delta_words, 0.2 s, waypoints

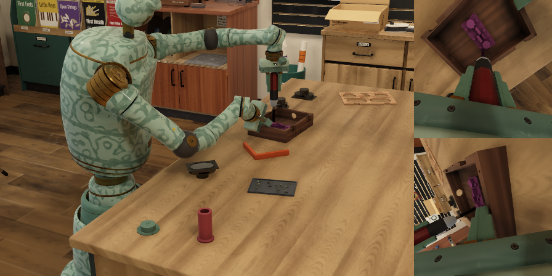R 204 791 2082, 51 56 66, -34 83 -44, 0. L 244 693 2214, 0 100 0, -100 0 -6, 31. Base. Camera 855, -1 38 93, 100 3 0

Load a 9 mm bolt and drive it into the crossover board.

R down 9 away 1 tipnear 1 tipleft 1 open 1 L right 1 down 4 tipaway 0 close 13
